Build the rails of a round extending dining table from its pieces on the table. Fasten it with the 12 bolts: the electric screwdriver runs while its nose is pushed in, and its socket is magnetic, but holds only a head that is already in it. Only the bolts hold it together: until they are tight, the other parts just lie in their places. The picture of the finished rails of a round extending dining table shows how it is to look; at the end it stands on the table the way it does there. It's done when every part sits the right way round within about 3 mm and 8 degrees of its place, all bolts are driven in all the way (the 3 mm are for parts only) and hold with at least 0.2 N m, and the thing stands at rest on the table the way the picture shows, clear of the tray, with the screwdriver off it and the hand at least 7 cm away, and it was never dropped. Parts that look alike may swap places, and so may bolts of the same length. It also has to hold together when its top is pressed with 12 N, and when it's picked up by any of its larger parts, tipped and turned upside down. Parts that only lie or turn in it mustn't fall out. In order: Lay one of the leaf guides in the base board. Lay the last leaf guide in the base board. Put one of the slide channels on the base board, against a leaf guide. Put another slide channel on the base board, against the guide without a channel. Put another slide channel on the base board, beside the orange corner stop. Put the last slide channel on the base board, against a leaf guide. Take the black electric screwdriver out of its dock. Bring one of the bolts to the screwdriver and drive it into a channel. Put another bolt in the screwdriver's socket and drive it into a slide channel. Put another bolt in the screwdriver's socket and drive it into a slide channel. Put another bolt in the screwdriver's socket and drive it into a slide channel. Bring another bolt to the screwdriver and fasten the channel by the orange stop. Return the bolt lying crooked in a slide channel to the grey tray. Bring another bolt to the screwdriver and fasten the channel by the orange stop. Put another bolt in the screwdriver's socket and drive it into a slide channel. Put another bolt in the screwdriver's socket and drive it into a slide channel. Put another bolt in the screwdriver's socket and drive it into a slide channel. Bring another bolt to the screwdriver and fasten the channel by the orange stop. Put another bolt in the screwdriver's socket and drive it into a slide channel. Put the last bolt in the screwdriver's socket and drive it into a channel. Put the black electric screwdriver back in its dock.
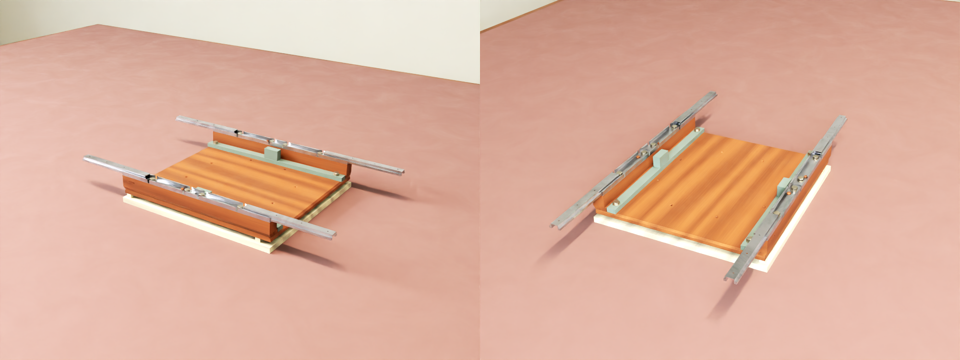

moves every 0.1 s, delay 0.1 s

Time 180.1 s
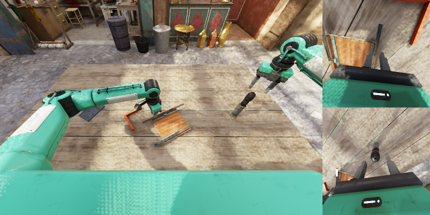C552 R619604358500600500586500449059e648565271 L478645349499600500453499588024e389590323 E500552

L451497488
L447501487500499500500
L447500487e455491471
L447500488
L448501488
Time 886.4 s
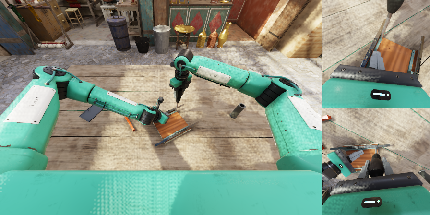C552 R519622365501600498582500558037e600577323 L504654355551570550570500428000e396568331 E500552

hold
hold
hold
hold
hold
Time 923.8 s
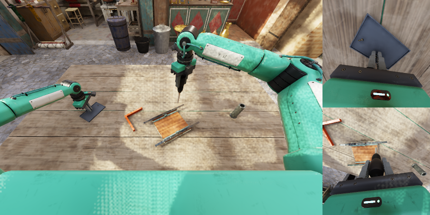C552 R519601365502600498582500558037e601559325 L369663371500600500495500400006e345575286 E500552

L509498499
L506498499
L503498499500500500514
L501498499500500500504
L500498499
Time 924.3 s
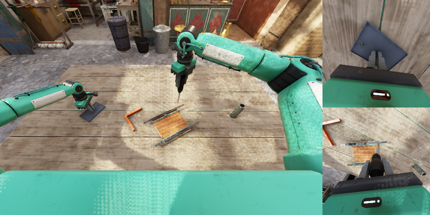C552 R519600365502600498582500558037e601559325 L371663371500600500495500400017e345575287 E500552

L498499498
L495499498
L494499498
L495499499
L495499499
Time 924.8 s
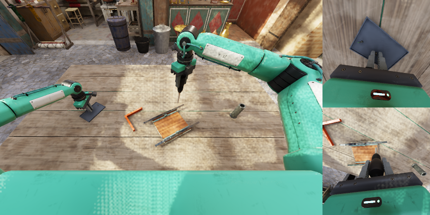C552 R519600365502600498582500558037e601559325 L369663371500600500495500400010e345575286 E500552

L495499499
hold
hold
hold
L500499499500500500490
hold
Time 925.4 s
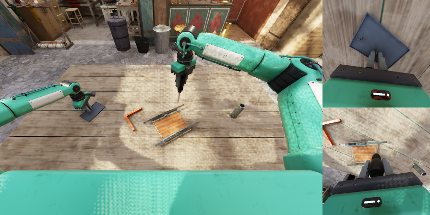C552 R519600365502600498582500558037e601559325 L367663371500600500495500400010e345575286 E500552

hold
hold
hold
hold
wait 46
R499498498500502500500 L501495499
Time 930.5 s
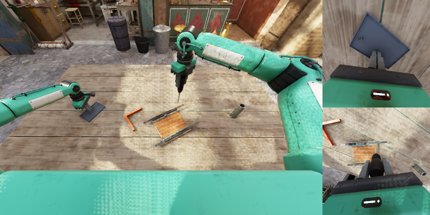C552 R519600365502600498582500558037e601559325 L367663371500600500495500400002e345575286 E500552

R492498494500508501500 L501486499e499493501
R484498489501515501500 L505476498502504500500
R475497485501523500500 L514469494505516499500
R469496482500529500500 L523470491508528499500
R466497480500531500500 L530481489510537500500
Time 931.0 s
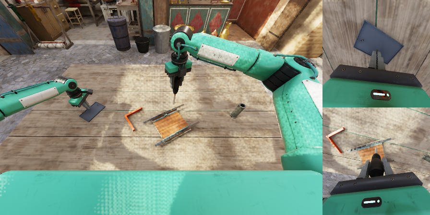C552 R511600361501600499594500534037e597559326 L371653369501600505480505402002e342571283 E500552

R466497479501532500500 L536491488512543502500
R466498480500532501500 L538497489514545504500e495497488
R466499480500533501500e472503509 L539497489515546505500
R467499479500532500500 L537497489515545507500e496498492
R470499480500529500500 L536499488516544510500
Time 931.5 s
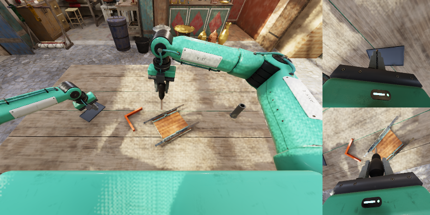C552 R491599350500600499596500471037e581558333 L391649363508596528412520457002e338568273 E500552

R476497486500522501500 L536496488517543512500
R485500490500515501500 L538499486516542514500
R494499495 L538497487517541516500
R499498498500502500500 L539497487518541517500
L538496487518539519500e503503506
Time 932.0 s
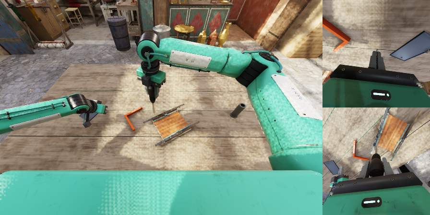C552 R483599346499600499586500449037e575558334 L408648357513587547404499528002e337569271 E500552

R501498499 L538496487519538521500
L537496487519537523500
L538497486520536525500
L537497487521534526500
L537496488521533528500e512511522
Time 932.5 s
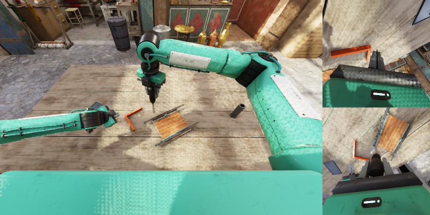C552 R483600346499600499586500449037e575558334 L430648350519572567459444572002e340575277 E500552

Re499504500 L537496488521531530500
L537495488522529530500
L537496487522527531500e522515531
L538496487522526533500
L538496486523524535500
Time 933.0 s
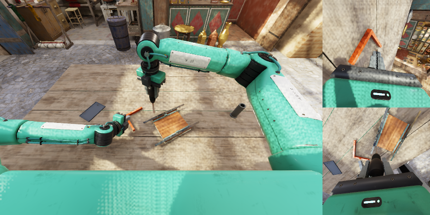C552 R483600346499600499586500449037e575559334 L447646344523556580527418550002e348580288 E500552

L537497486523522536500e536516539
L537497486523520536500
L537497487523518537500
L537496486524516538500e545524529
L537495488524514538500e541530519
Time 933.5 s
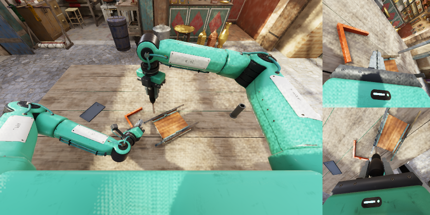C552 R483600346499600499586500449037e574559334 L466645337525535590585447496002e367589308 E500552

L535495492522511536500e534531509
L531495501518508530500e529522507
L522495515511505518500
L515496524505502508500
L508497523
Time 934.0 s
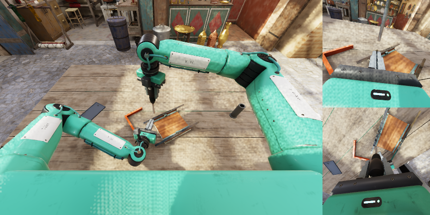C552 R483600346499600499586500449037e574559334 L481643339526518595596499473002e384601315 E500552

L504498515
L503498508
L502499503
L501499501
hold
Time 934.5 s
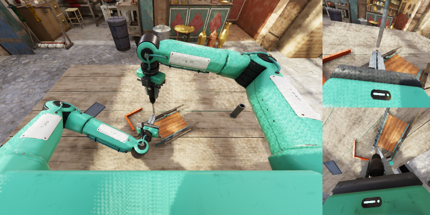C552 R483600346499600499586500449037e574559334 L483643345526518595596499474002e386599317 E500552

L500499499
hold
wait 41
L501495500500501501500
L501493501
L500494501
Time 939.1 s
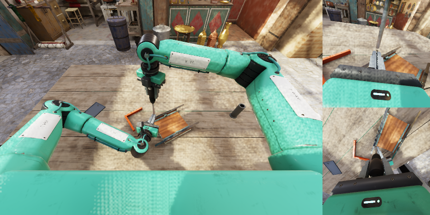C552 R483600346499600499586500449037e574559334 L483642346527519595596500473002e386598317 E500552

L500496500501500500500
L500497499
hold
L501499498
L502499498
hold
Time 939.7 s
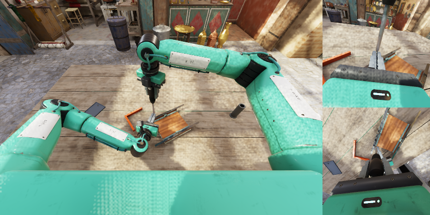C552 R483600346499600499586500449037e574559334 L483641346527518595596500473002e386597317 E500552

L501499500
hold
L500498499
hold
hold
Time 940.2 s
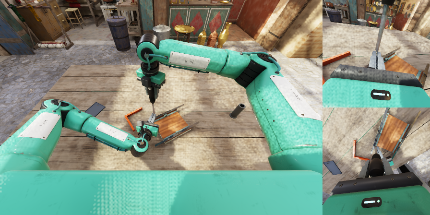C552 R483600346499600499586500449037e574559334 L483641346527518595596500473002e386597317 E500552

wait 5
L500499499
L499499499
hold
R501499499500499500500 L499498498
R501498499500491500500
R501498499500481500500 L501498499
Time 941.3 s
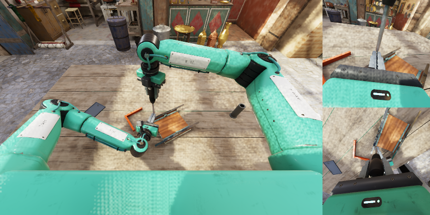C552 R483600346499600498587500451037e575559334 L483640346527518595596500473002e385597317 E500552

R501499499501475499500 L501499500
R500499499501474500500
R500499499500474500500
R501498499500474500500
R501498498500474500500 L500499499
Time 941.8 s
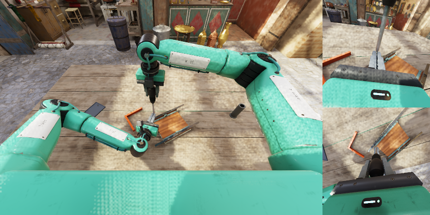C552 R483600346499600498599500489037e574559334 L483640346527518595596500473002e385597317 E500552

R501498498500474500500
R501498499500474499500
R501498499500474499500
R501498499500474499500
R501498499500475499500
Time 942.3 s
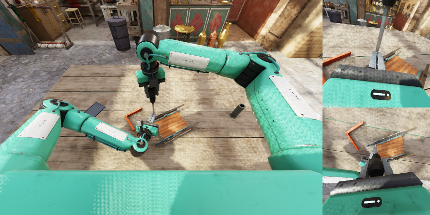C552 R483600346500600498593501536037e574559334 L483640346527518595596500473002e385597317 E500552

R501498499500484499500
R501498499500494500500
hold
hold
R501498498
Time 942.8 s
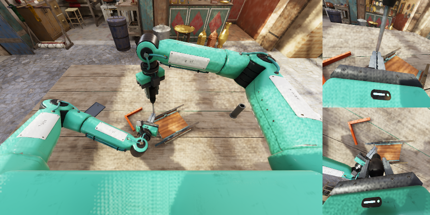C552 R483600346500600498582501558037e574559334 L483640346527518595596500473002e385597317 E500552

hold
R501498499500500499500
hold
hold
hold
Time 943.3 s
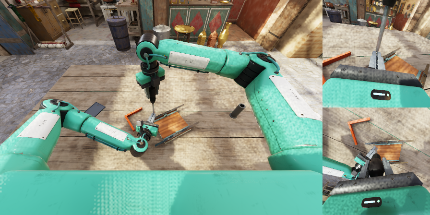C552 R483600346500600498582501558037e574559334 L483640346527518595596500473002e385597317 E500552

hold
hold
L500500499500500500514
L500500499500500500509
hold
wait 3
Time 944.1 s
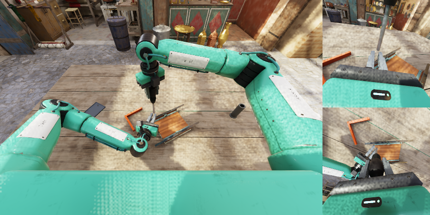C552 R483600346501600498582500558037e574559334 L483640346527518595596500473011e385597317 E500552

L500498496
L498497488
L498498481498500501503
L505506481489500504500e505500503
R501501498 L514515485479500506494
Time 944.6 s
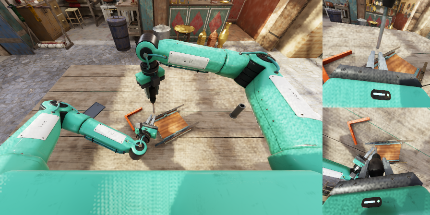C552 R483600346501600498582500558037e574559334 L482640341527521594596501473014e385598317 E500552

R501509498 L523522491472500508500
R501518498 L526526494470500508494
R500527497 L525526496472500507500
R500531497 L519524496478500505500e518496510
R500528497 L510521497487500503500
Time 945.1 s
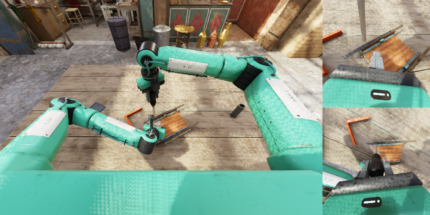C552 R483609345501600498582500558037e574565334 L493653337521565573596500472000e396597322 E500552

R501521498 L503518498
R500511499 L499514498
R500504499 L499509498
L499508499
hold
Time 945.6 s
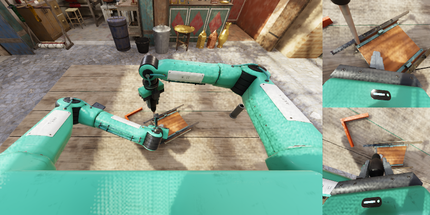C552 R483618345501600498582500558037e574569334 L495659337520570569596500472000e397599322 E500552

L499508500498500501500
hold
hold
hold
hold
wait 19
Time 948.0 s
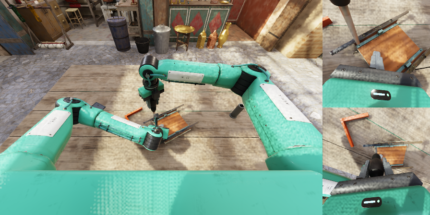C552 R483618345501600498582500558037e574569334 L495659337520570569596500472000e397599322 E500552

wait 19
R500501500
R500505501500500499500
R500505501
R500500501
R500498500
R499499499
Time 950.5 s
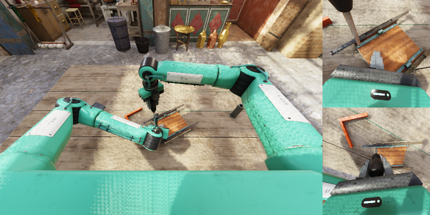C552 R483620346502600498582500557037e574569334 L495659337520570569596500472000e397599322 E500552

R499501498
hold
R502500499
R502500500
R502500500
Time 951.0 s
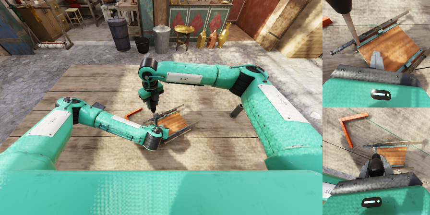C552 R483620346502600498582500558037e574570334 L495659337520570569596500472000e397599322 E500552

R501500501
R500500501
R499500501
R499500500
R499500499
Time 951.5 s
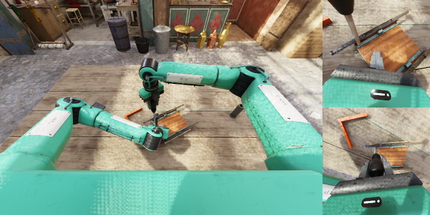C552 R483621346502600498582500558037e574570334 L495659337520570569596500472000e397599322 E500552

R499500498
R499500498
R501500498
R502500498
R502500499
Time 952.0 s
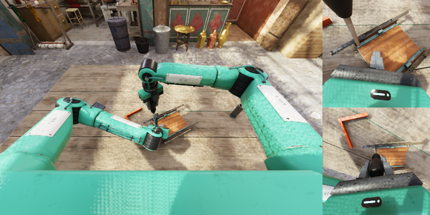C552 R482622346502600498582500558037e573570334 L495659337520570569596500472000e397599322 E500552

R502500500
R501500501
R500500501
hold
hold
